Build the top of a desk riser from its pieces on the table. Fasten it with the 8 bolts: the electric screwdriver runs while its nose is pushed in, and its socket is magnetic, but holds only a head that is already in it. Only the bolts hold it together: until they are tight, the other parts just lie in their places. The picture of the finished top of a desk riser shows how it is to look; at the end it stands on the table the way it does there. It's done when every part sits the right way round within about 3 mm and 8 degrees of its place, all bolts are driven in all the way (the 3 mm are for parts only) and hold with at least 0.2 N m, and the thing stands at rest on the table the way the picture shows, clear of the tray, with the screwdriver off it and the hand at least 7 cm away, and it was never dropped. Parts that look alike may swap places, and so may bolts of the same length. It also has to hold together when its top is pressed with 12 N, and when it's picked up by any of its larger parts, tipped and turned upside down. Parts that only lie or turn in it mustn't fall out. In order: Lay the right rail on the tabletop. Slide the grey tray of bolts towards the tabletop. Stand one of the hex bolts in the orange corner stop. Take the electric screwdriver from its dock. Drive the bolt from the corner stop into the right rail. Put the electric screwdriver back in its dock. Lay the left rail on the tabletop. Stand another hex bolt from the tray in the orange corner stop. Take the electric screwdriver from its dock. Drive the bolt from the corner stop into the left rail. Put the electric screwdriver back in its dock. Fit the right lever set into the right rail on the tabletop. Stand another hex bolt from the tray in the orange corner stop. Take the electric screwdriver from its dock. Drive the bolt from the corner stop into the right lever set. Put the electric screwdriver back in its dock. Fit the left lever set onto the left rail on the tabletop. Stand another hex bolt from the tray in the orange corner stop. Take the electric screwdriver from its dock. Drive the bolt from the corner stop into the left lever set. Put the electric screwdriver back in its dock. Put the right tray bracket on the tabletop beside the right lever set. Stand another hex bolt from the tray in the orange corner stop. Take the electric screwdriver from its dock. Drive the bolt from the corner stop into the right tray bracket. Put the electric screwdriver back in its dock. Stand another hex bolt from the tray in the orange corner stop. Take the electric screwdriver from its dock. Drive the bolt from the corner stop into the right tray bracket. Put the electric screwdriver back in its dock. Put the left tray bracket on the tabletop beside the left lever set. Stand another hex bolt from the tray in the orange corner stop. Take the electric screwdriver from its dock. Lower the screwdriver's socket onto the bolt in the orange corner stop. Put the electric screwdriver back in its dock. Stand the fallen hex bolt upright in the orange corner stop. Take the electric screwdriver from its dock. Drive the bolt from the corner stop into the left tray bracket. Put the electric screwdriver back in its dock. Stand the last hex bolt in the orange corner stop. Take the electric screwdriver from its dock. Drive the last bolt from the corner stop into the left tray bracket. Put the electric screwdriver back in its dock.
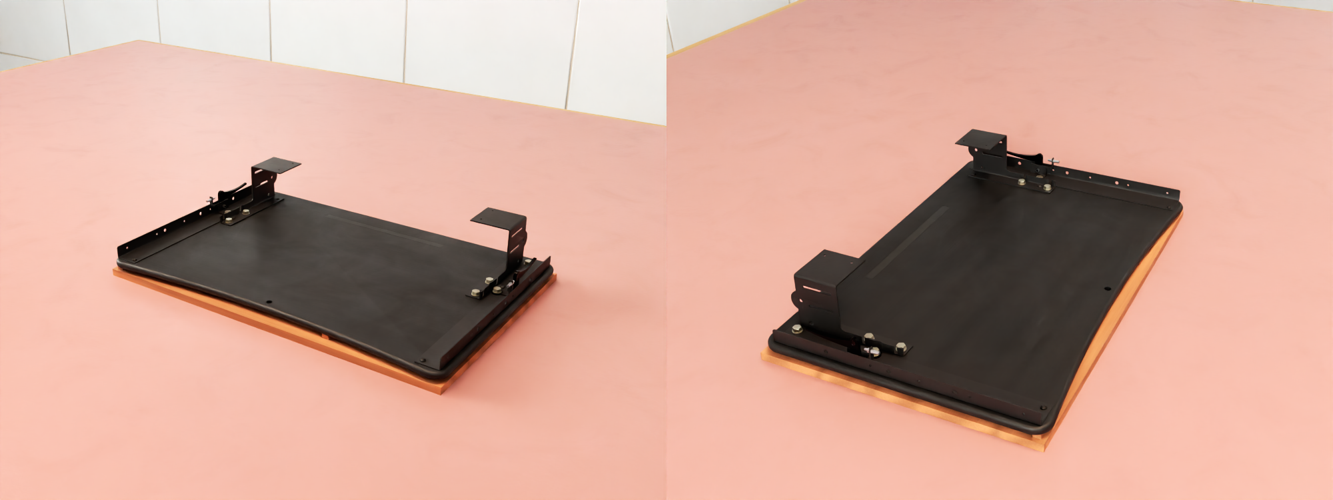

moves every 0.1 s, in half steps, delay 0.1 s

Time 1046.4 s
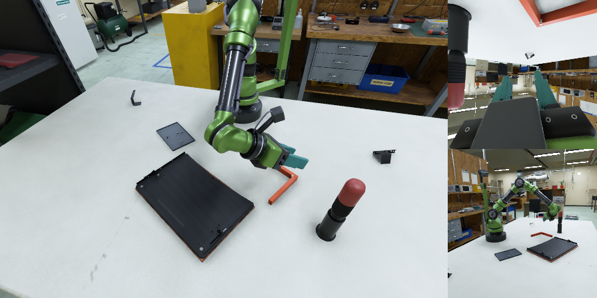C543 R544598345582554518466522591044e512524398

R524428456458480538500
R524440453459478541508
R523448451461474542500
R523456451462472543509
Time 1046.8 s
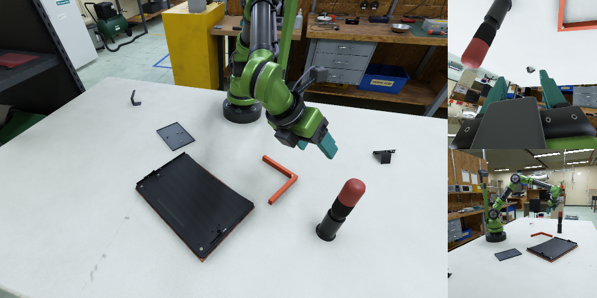C543 R549582335560579508444535575061e520518406

R523468451467470543500
R521480450469470544500
R521494450470468545500
R524504449472468546500
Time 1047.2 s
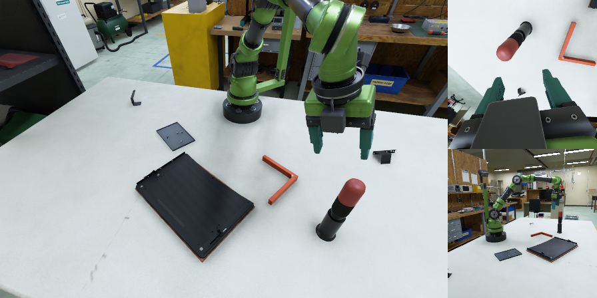C543 R554574324530595495418529550070e528520405

R523512451475470545500
R519518458480472541500
R512526472485482528500
R504528486492492514500
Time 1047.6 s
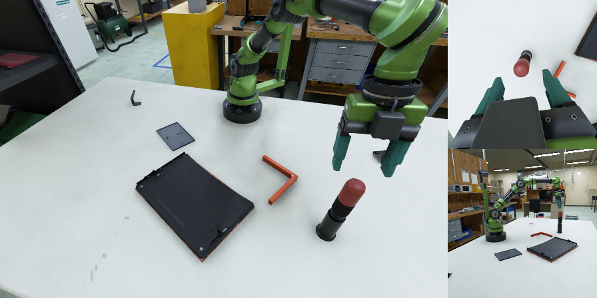C543 R559576314500598480403505525070e539527400

R501518494497496505500
hold
hold
hold
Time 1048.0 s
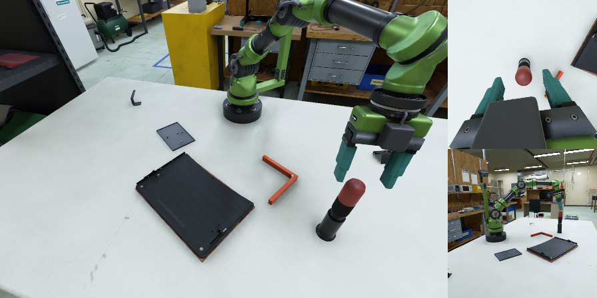C543 R559580312494597476402499521070e541528400

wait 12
R500504500500500500490
R499524502
R499544502501502498484
R500558500
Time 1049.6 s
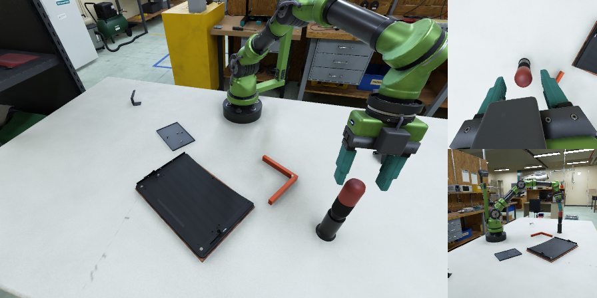C543 R559584312495597477402500521056e541528400

R498562499
R500556500
R500544500498500499495
R500530500
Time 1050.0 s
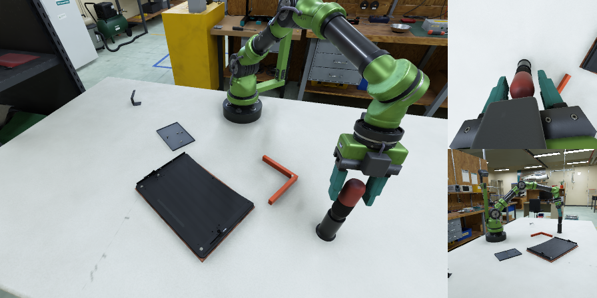C543 R559596312495597477402500522049e541529399

R500520500500500500496
hold
R500502500500500500460
R500500500500500500460
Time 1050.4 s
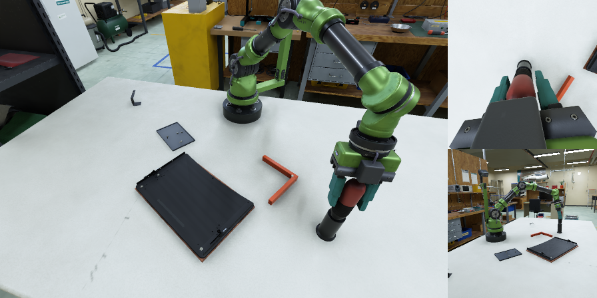C543 R559600312495597477402500522041e542529399

R500500500500500500490
R500500500500500500490
R500498500500500500490
R500494500
R500486500
R500468500
R500454500
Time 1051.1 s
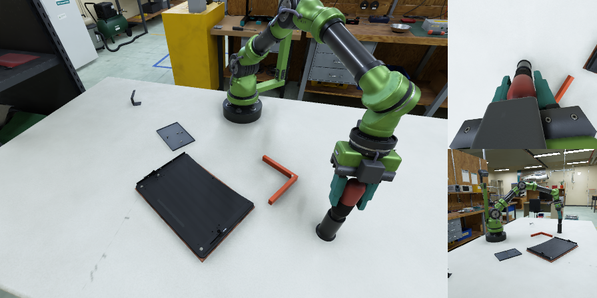C543 R559599312495597477402500522041e542529399

R500438500
R500430500
R498430499
R500440500
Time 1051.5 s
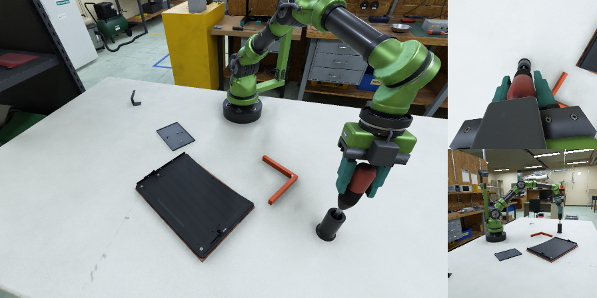C543 R559587312495597477402500522041e541528400

R500454500
R500470500
R500484500
hold
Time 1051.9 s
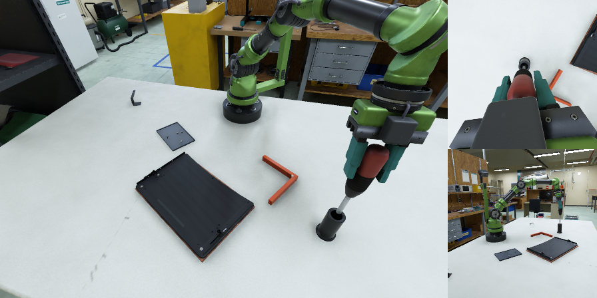C543 R559577312495597477402500522041e540528400

hold
hold
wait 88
R497494512500502500500
R491488530500506500500
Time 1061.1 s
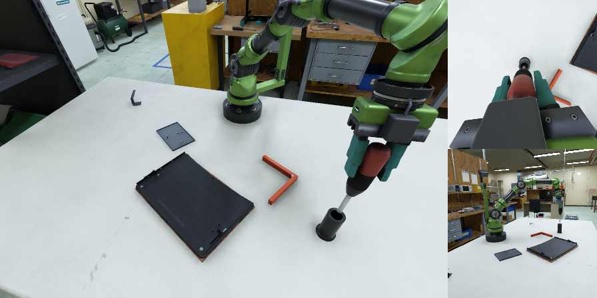C543 R559576312495597477402500522041e540528400

R484488553500512500500
R477498577500518500500
R474510589500520500500
R474518592502522501500
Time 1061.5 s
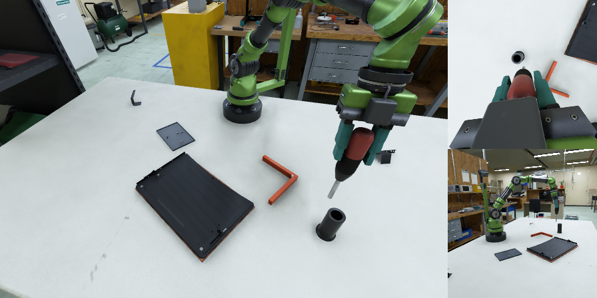C543 R556575323493597477405501530041e538518412

R474522592502522501500
R477526591502522501500
R479526581502520501500
R483524567502516501500
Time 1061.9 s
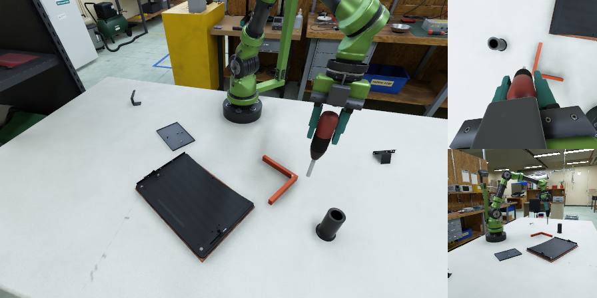C543 R550581344489597478411500546041e532508428

R488524547500510500500
R493524526500506500500
R497514512
R500504504
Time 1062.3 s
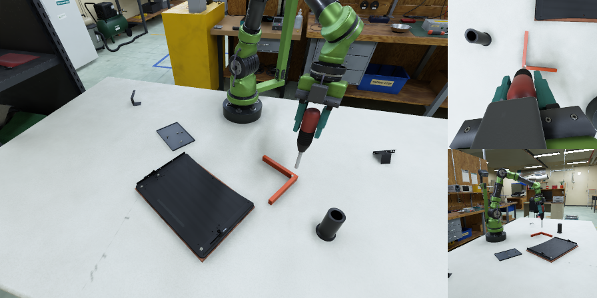C543 R547587354487597479415500553041e528506435

hold
hold
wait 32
R500504500
R500518500
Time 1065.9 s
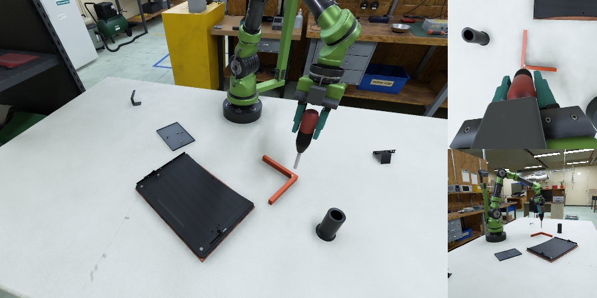C543 R547587355487597480415500553041e528506435

R500530500
R499532502
R499526502
hold
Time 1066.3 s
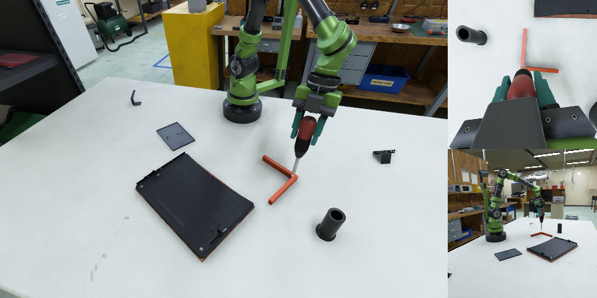C543 R547593355487597480415500553041e529506433

hold
hold
R500498500
hold
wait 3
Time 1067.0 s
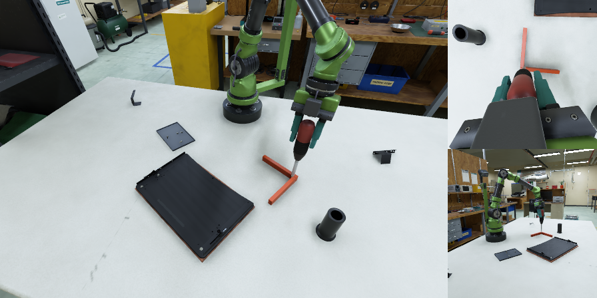C543 R547595355487597480415500553041e530507433

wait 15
R500498500499500502500
R501498503
hold
R500500500
R500504500
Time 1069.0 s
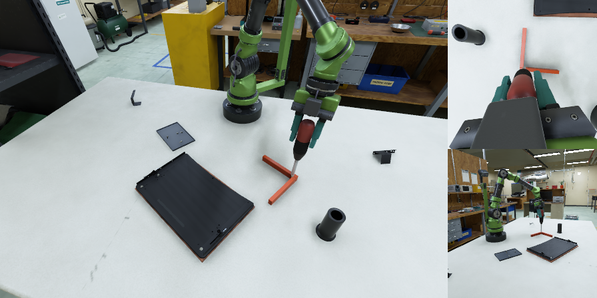C543 R547595355486597479415499553041e530506433

R500506500
R500504500
hold
hold
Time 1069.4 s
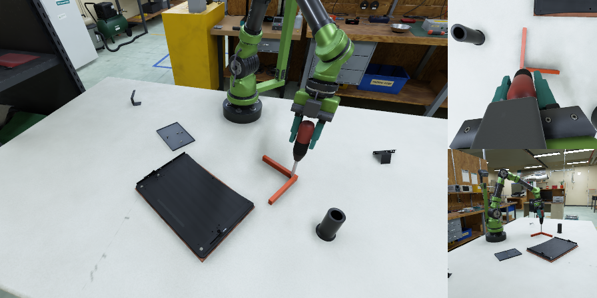C543 R547596355486597479415499553041e530507433

hold
hold
hold
hold
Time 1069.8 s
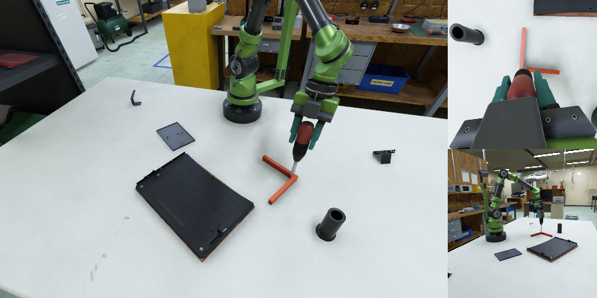C543 R547596355486597479415499553041e530507433

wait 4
R503498499
R504498498
R504500498500494500500
R504500498500480500500
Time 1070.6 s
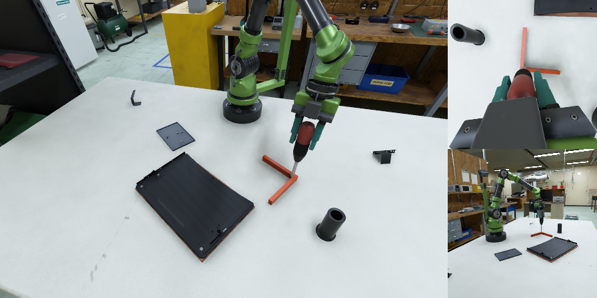C543 R547596355486597479415499553041e531507432

R503500499500472500500
R502500501498470499500
R502500501498470499500
R503500499500470500500
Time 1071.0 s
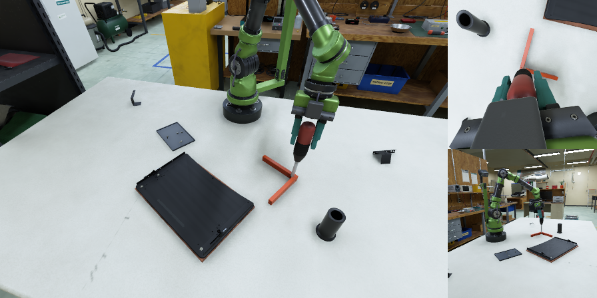C543 R548596355490597477406499534041e529506433

R501500498501470498500
R501500498499470497500
R503500499498470499500
R503500499498470499500
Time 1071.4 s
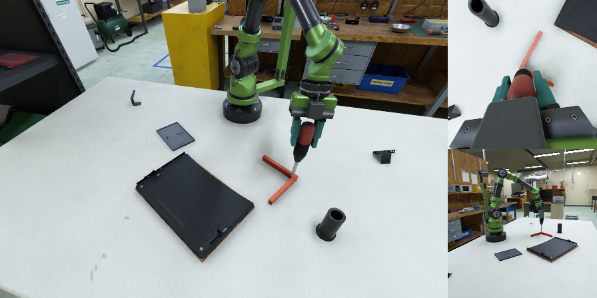C543 R548596355496597476401499512041e527506434

R501500498499470497500
R501500498499470497500
R503500499498476499500
hold
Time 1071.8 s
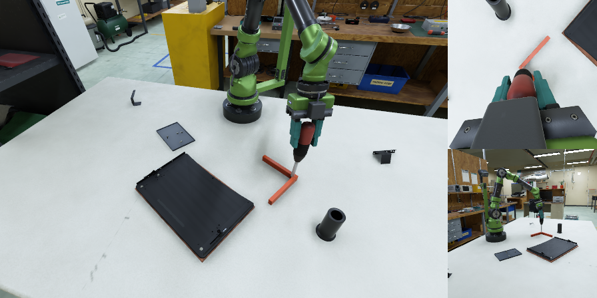C543 R548596355502597476401499489041e526505435

hold
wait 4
R500498500
R500494500
R501486498
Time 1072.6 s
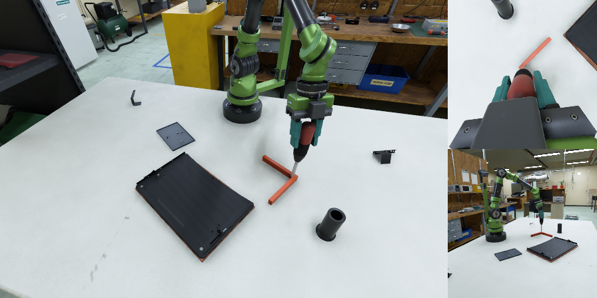C543 R548596355502597475401499487041e525505435

R501474498
R501468498
R500466500
R499468502
